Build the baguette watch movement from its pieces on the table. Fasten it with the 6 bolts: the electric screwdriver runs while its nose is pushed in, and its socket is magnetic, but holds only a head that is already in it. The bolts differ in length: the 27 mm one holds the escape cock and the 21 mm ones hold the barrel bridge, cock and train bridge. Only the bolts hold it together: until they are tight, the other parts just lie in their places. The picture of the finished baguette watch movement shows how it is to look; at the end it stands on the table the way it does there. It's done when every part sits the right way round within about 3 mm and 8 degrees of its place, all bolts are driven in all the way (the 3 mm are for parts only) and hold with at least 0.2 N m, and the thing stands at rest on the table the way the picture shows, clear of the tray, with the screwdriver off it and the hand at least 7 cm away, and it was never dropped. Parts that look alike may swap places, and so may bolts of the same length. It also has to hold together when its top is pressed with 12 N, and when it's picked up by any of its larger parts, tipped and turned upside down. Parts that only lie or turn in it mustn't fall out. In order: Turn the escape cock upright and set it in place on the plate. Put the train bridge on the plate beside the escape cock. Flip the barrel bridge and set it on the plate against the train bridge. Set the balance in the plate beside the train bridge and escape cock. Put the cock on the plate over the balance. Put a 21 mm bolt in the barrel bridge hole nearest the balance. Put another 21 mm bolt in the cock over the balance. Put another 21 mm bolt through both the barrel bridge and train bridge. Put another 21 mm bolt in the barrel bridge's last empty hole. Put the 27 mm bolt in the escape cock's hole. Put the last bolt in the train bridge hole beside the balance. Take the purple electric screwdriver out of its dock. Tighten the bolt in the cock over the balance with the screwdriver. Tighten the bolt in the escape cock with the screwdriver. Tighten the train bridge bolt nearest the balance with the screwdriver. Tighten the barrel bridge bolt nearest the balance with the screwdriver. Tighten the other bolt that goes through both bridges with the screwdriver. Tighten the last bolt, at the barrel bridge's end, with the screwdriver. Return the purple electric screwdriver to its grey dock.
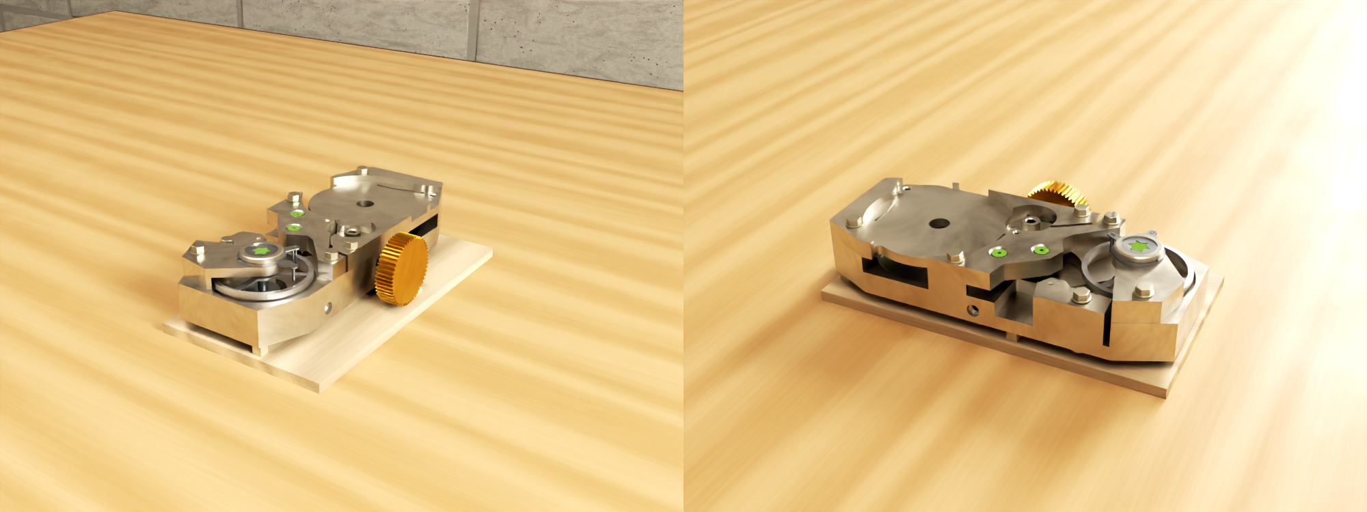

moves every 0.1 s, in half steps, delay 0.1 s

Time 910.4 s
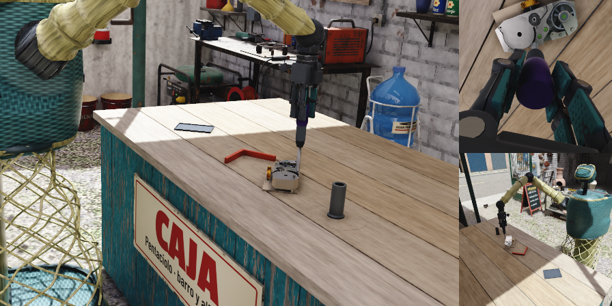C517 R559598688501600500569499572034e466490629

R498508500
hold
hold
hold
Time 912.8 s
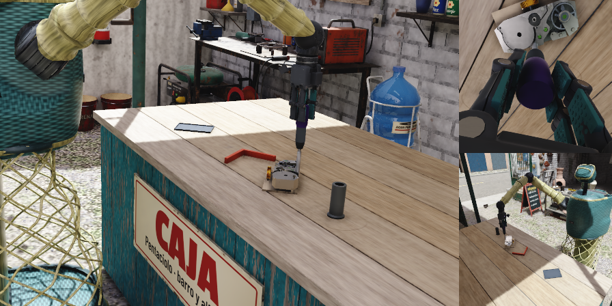C517 R558599688501600500569499572034e466490629

R500508498
hold
hold
R500508500
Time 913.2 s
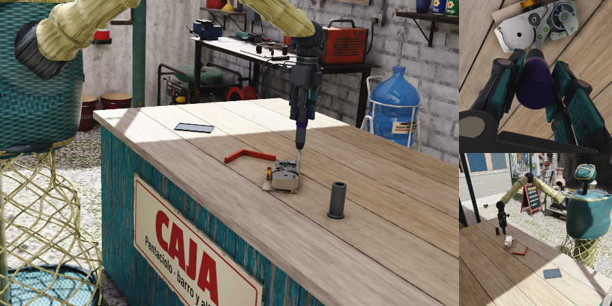C517 R559600688501600500569499572034e466490629

hold
R498508500
hold
R498508500
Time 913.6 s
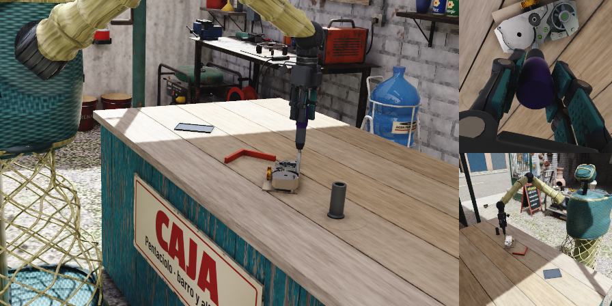C517 R558600688501600500569499572034e466490629

R500510500
hold
hold
hold
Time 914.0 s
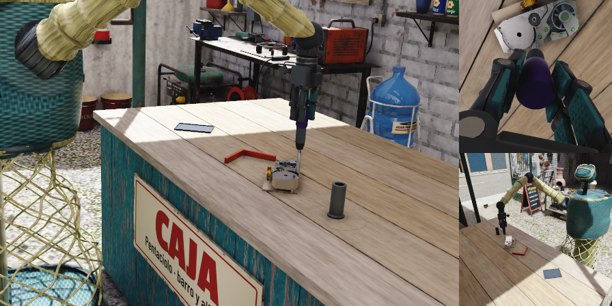C517 R559600688501600500569499572034e467490629

hold
hold
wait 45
R498498498
R498488498
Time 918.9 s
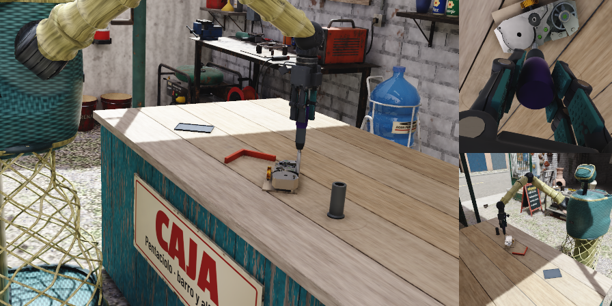C517 R558600688501600500569499572034e467490629

R498480498
R498470496
R492466478
R485472458e475496462
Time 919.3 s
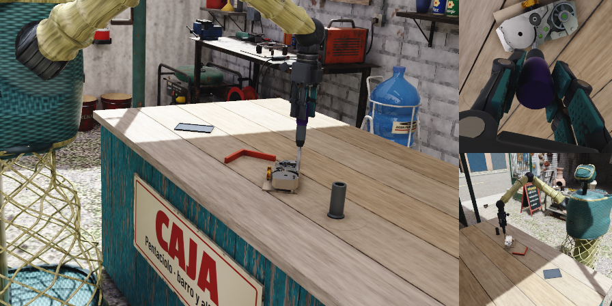C517 R558597687501600500569499572034e465489628

R481486440
R483496438500500502500
R487502454
R494504474
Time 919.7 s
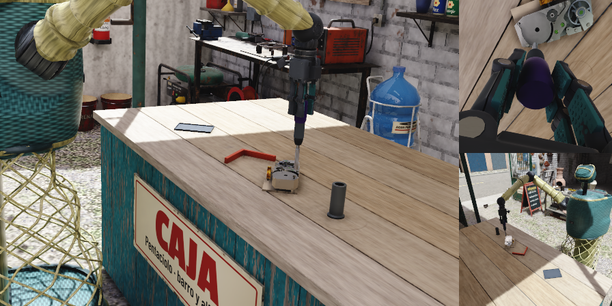C517 R555593676501600500569499572034e459488619

R496502490
hold
hold
hold
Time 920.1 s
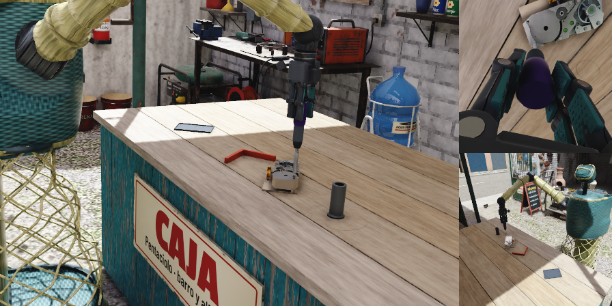C517 R554594672500600500569500572034e458489617

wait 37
R498498502
hold
R500500502
R500502502
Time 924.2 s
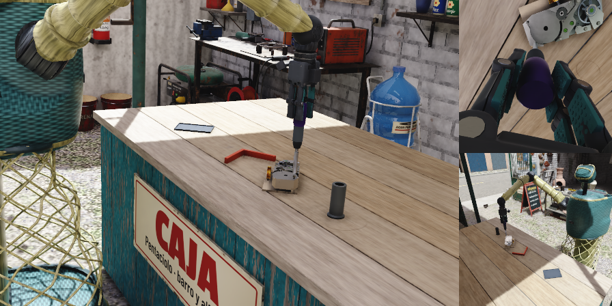C517 R554595672500600500569500572034e458489617

R498504502
R498506502e502508494
R498506502
R498506500
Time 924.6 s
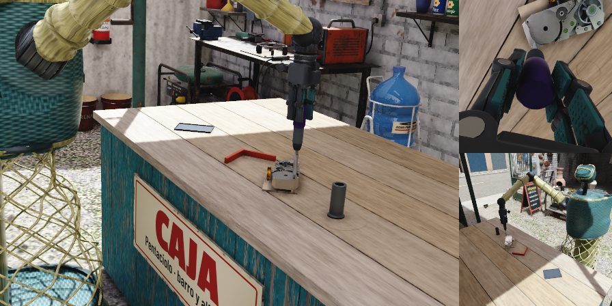C517 R554596673500600500569500572034e459490617

R498506500
R498508500
R500508500
R500510500
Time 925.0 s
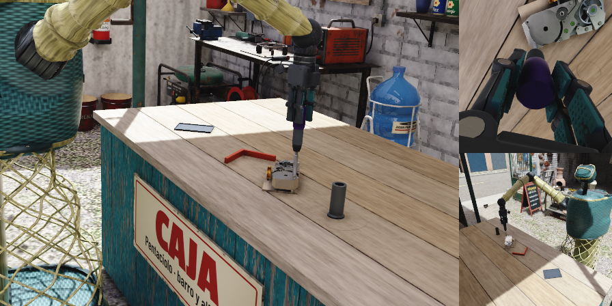C517 R554597673501600500569500572034e459490617

hold
R498508500
R498508500
hold
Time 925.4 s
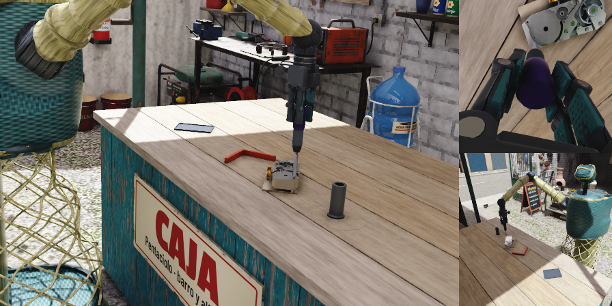C517 R554598673501600500569500572034e459490617

R500508500
hold
hold
R498506500
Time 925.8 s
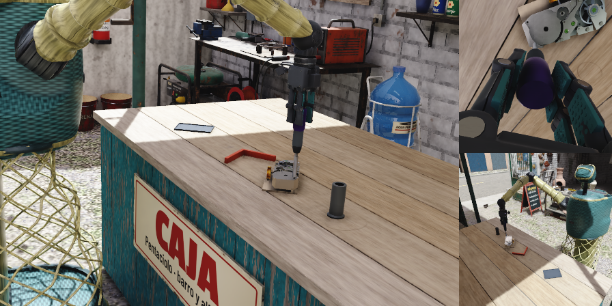C517 R554598673500600500569500572034e460491618

hold
hold
R500506500
hold
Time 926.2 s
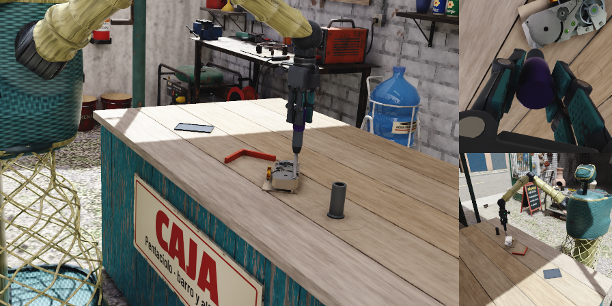C517 R554598673500600500569500572034e459491617

hold
R498506500
hold
hold
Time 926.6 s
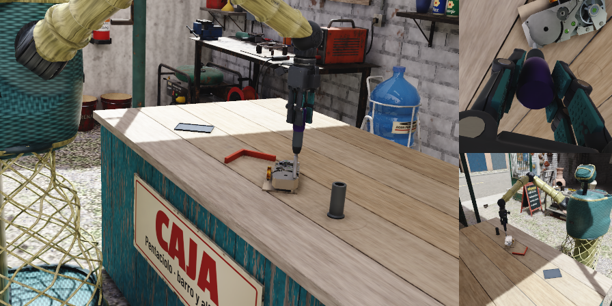C517 R554598673500600500569500572034e460491618

hold
R500506500
hold
hold
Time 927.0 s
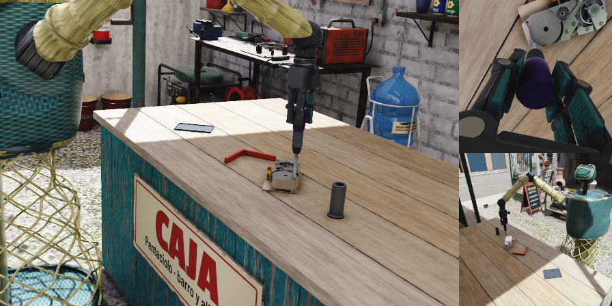C517 R554599673500600500569500572034e460491617

R498506500
hold
R500506500
hold
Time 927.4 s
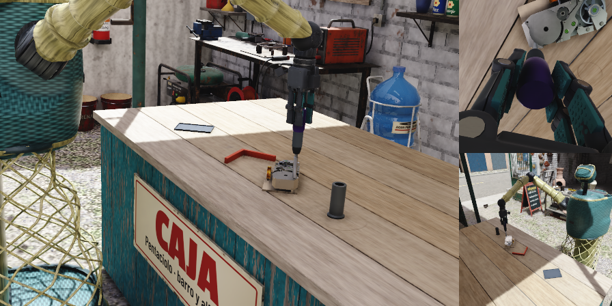C517 R554599673501600500569500572034e460491617

R500508500
hold
hold
hold
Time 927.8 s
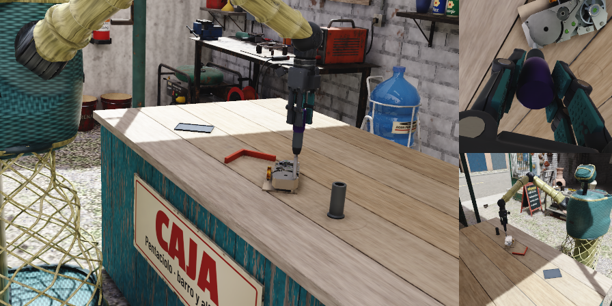C517 R554599673500600500569500572034e460491618

hold
R498508502
hold
hold
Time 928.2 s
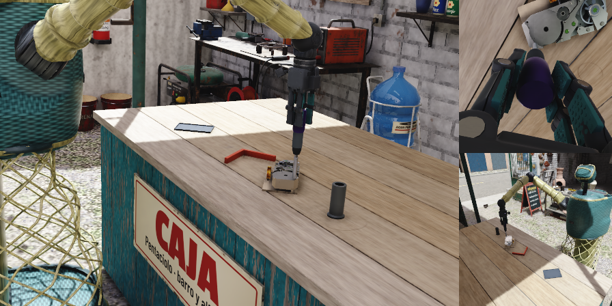C517 R554599673501600500569500572034e460491618

R500506500
hold
R500508500
hold
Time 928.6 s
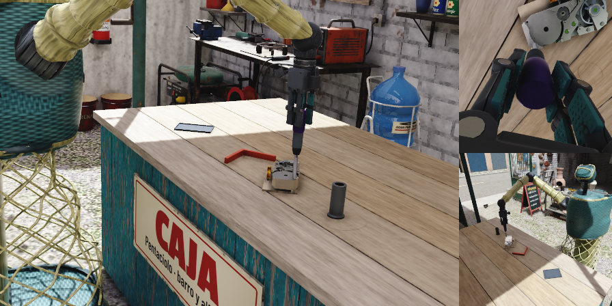C517 R554599673500600500569500572034e460491618

hold
hold
R498508500
hold
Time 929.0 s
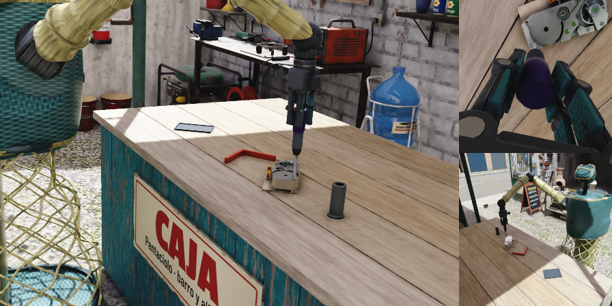C517 R554600673500600500569500572034e460491618

hold
R500508500
hold
hold
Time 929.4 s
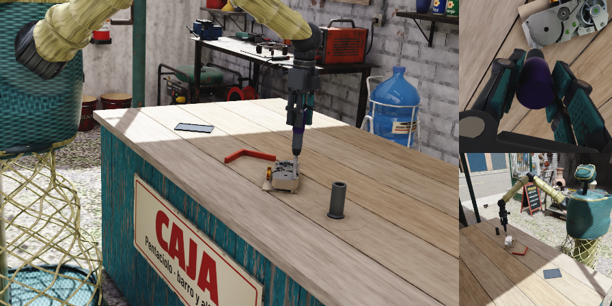C517 R554600673500600500569500573034e460491618

hold
hold
hold
hold
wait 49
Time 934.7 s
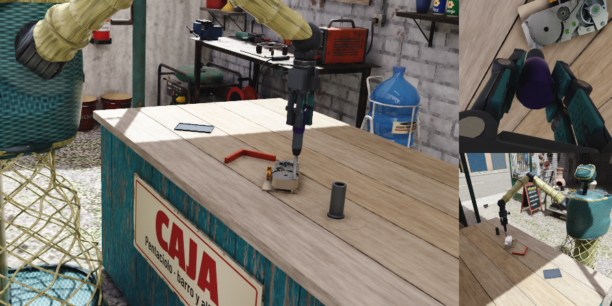C517 R554600673500600500569500572034e460491618

hold
hold
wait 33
R500506500
R500496500
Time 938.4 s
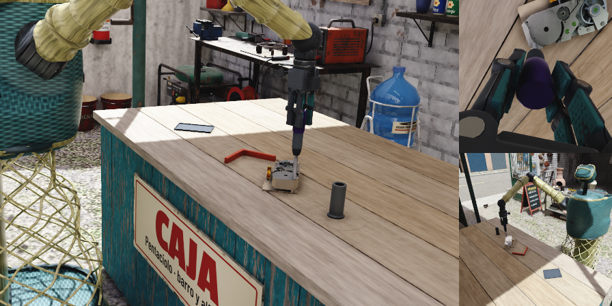C517 R554600673500600500569500572034e460491618

R500482500
R500468500
R502450496500504498500e484488492
R506434488500516498500
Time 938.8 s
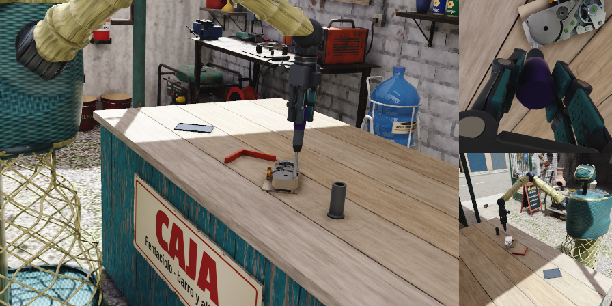C517 R555596672500600500569500572034e459490618

R512430478500526500500
R519442470500532500500
R521460464500534500500e494490502
R523472460498536500500
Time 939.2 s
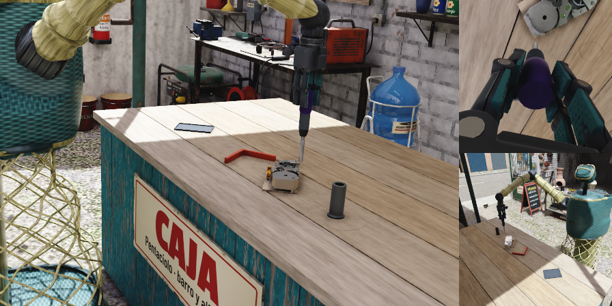C517 R558583667501600500582499557034e455485617

R523480462500538500500
R521486464500538500500e502498506
R521488464498538500500
R521490462498538498500
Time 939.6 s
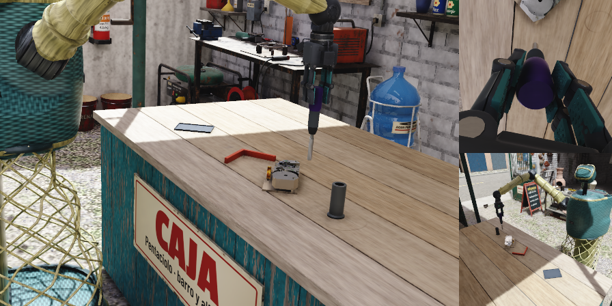C517 R563579658500600500595500532034e455485618

R521490462500536498500e504500504
R521490464500536500500
R521492462498538500500
R521492464498538500500e508502508
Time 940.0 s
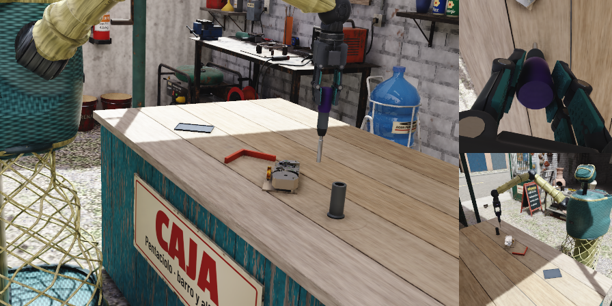C517 R568578650500600500600500505034e456485620

R521488464498538498500
R521490462500538498500
R521492464500536500500
R521492464500536500500
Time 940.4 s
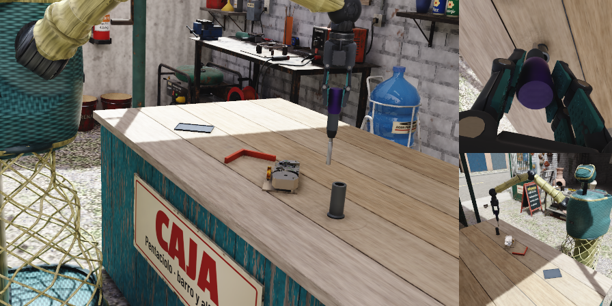C517 R573577641501600500597499476034e458485622

R523492464498538500500
R521498464498538498500e516512508
R519508468498534498500
R512520478500522500500
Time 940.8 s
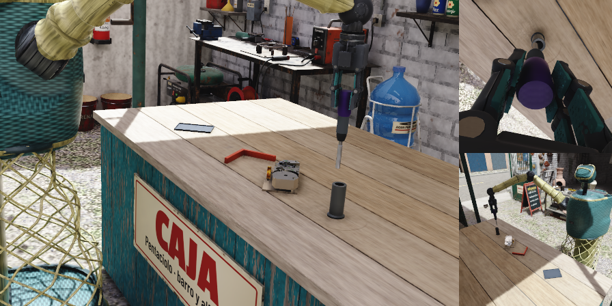C517 R578577633501600499587499450034e461487624

R506526490500510500500
R500518498
hold
hold
